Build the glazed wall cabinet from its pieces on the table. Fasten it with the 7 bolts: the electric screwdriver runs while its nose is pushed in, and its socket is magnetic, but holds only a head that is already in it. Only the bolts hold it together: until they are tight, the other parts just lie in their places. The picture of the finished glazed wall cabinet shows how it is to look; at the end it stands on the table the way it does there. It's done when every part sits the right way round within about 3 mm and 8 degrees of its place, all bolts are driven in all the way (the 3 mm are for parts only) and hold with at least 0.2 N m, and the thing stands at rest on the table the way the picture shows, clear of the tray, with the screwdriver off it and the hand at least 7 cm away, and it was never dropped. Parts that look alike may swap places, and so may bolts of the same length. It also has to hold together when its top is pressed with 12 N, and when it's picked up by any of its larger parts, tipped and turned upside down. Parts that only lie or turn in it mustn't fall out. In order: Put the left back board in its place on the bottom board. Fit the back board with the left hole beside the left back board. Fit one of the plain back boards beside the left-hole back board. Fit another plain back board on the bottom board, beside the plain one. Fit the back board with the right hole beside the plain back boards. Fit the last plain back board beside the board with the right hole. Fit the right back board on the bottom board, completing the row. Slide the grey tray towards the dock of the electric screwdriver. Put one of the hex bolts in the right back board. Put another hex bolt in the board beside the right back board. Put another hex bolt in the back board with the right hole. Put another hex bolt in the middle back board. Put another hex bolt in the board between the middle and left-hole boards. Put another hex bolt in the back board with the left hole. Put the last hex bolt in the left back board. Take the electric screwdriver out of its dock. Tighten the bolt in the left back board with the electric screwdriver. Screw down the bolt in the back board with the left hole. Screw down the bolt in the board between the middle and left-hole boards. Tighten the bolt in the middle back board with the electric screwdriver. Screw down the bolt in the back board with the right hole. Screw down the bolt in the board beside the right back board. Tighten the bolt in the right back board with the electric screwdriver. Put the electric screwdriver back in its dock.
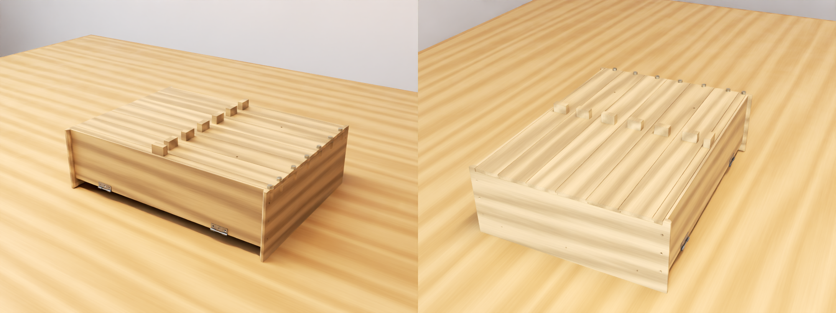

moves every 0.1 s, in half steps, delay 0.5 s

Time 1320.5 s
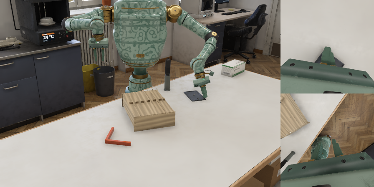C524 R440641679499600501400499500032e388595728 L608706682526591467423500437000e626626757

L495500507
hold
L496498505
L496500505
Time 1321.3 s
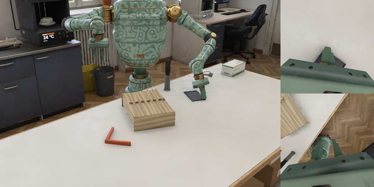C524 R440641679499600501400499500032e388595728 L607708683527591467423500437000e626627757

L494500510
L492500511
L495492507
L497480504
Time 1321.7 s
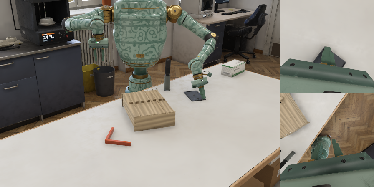C524 R440641679499600501400499500032e388595728 L606708684526591467423500437000e626627758

L500470500
L502466499
L500474500
L502486499
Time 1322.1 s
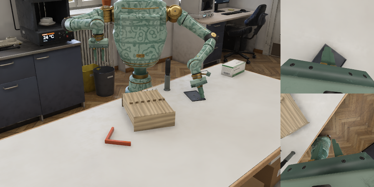C524 R440641679499600501400499500032e388595728 L604707686527591467423500437000e627627759

L500496500
hold
hold
hold
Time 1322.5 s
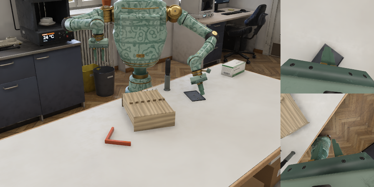C524 R440641679499600501400499500032e388595728 L604701686527591467423500437000e628625759

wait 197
L500492500500498500500
L498480501499496503500
L497476504500490513514
L495486512503480528506
L490494516507470539506
L486498521506464546500
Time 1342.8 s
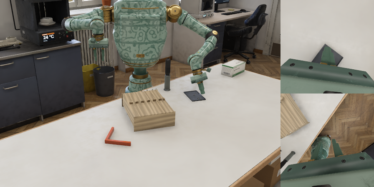C524 R440641679499600501400499500032e388595728 L604701686527591467423500437000e629624759

L483498520505462549506
L485498519506460551500
L484498517507460553504
L486496516506462551500
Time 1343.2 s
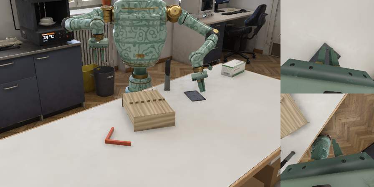C524 R440641679499600501400499500032e388595728 L604697687520593470429493430010e631621760

L489496517506462551504
L486494516506462551500
L486494516506460551503
L488492515506460551500
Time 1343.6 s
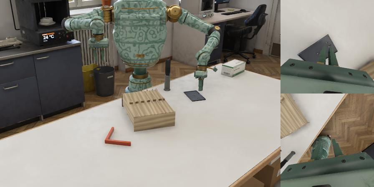C524 R440641679499600501400499500032e388595728 L600697691493597476456476413009e634617765

L489492517506462551504
L490492516506462551500
L490492512506460551500
L489494510506460551500
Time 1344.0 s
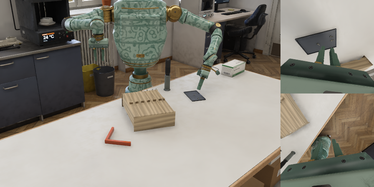C524 R440641679499600501400499500032e388595728 L597696695461589474498471404020e637613771

L491506509505466545500e486544539
L493524508504476534500e475564538
L497536506502486521505
L496536502e472554515
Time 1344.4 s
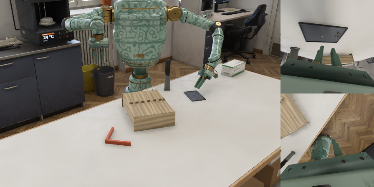C524 R440641679499600501400499500032e388595728 L595694698440572464535483408024e638613776

L498528501
L498514501500498500497
L500502500
hold
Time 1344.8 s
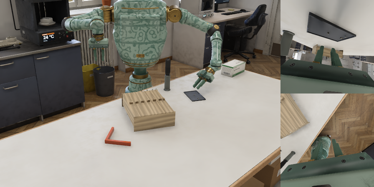C524 R440641679499600501400499500032e388595728 L594696700432556453556498417024e635620782

hold
hold
hold
hold
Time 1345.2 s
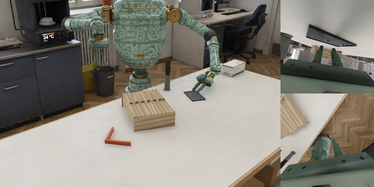C524 R440641679499600501400499500032e388595728 L593702700431553451558501419026e631628784

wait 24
L500500500500500500489
L498506501
L497514504500496500500e491516509
L497518504
L497518504500496500500e485522510
L498514501
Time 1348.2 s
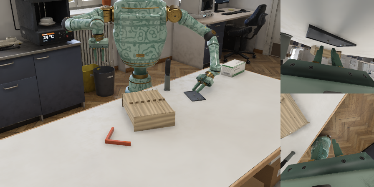C524 R440641679499600501400499500032e388595728 L593702700431553451559501419024e631628784

L498512501500498500503
L499508498e488516504
L500506500500500500496
hold
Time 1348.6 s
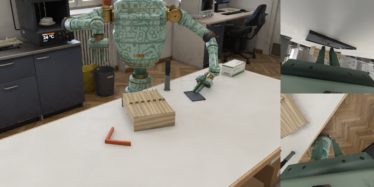C524 R440641679499600501400499500032e388595728 L593705700432553449560501420015e629631785

hold
hold
hold
hold
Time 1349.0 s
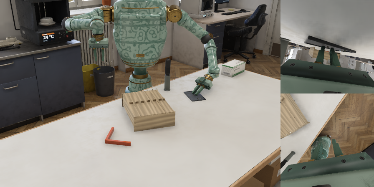C524 R440641679499600501400499500032e388595728 L593708701432553449561501421014e626635786

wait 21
L500500500500500500486
hold
hold
hold
L501496502
L501482502e502496512
L495464498500502500500
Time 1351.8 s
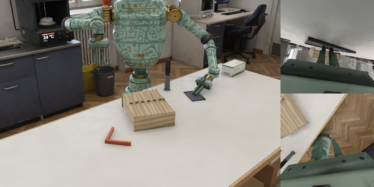C524 R440641679499600501400499500032e388595728 L593708701432553449561501421006e626635786

L480448497500508500500e516478505
L460442492499518503500
L429452485499532507500
L407464478497544508500
L399472476497548504500
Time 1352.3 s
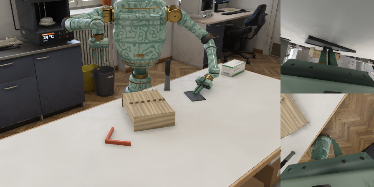C524 R440641679499600501400499500032e388595728 L593706701433553449561501421006e626634787

L400476478496550500500
L404478480494550497500
L415480484493546495500
L432482486492538493500
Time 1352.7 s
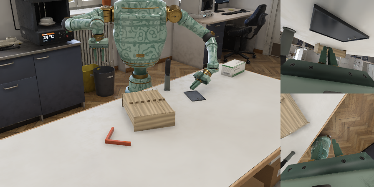C524 R440641680499600501400499500032e388595728 L584696699425551458550502414006e629631785

L443484487491534491500
L444486488490534489500
L439486487485536485500
L427482482482542478500
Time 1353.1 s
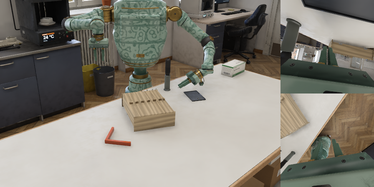C524 R440641679499600501400499500032e388595728 L561690694414550489512498401006e621638764

L421480478478546475500
L428484479477544474500
L442488483478536475500
L455490487479528477500
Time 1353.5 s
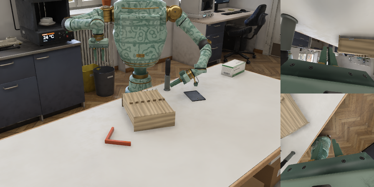C524 R440641679499600501400499500032e388595728 L550688691417555505488492401006e616639755

L460492487480524479500
L453492484475526475500
L446490479470530468500
L439488473465532464500
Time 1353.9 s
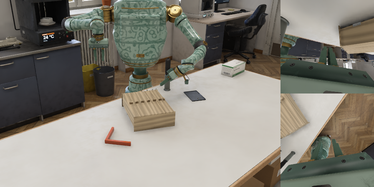C524 R440641679499600501400499500032e388595728 L534684687432570521456483412006e605637739

L438486472462532461500
L440486471459530460500e422480459
L442484472455526462500
L441482470455524461500
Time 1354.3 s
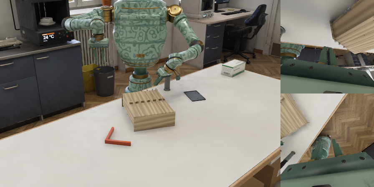C524 R440641679499600501400499500032e388595728 L524683684449584520436479426006e596634730

L443482469455524462500
L446488470456522464500
L456500476464518469500
L473522487477510483500
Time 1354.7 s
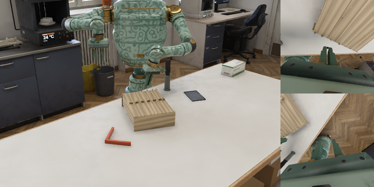C524 R440641679499600501400499500032e388595728 L511680677478598504415483449006e580629719

L492538497
L501536502
L501522502500500500500
hold
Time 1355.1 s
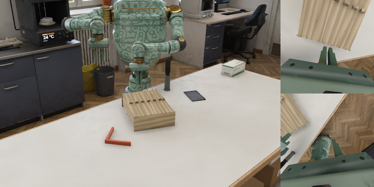C524 R440641679499600501400499500032e388595728 L497677670506595470404497471006e559624714

hold
hold
hold
L501500502
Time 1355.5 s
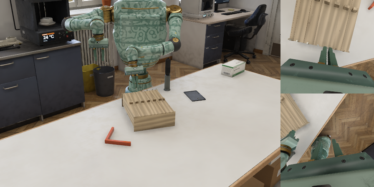C524 R440641679499600501400499500032e388595728 L495683669510593464404500474006e557627716

hold
hold
hold
hold
hold
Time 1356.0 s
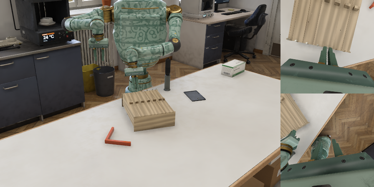C524 R440641679499600501400499500032e388595728 L495684669510593463404500474006e556627716

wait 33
L501502502501500497500
L501506502502502495500
L501506502502502495500
L501504502
L502504499
L502504499
hold
hold
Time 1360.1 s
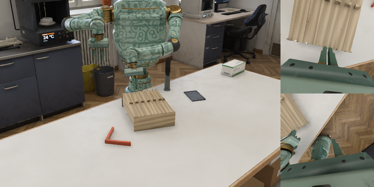C524 R440641679499600501400499500032e388595728 L495685669512593464403503475006e556627716

hold
hold
hold
hold
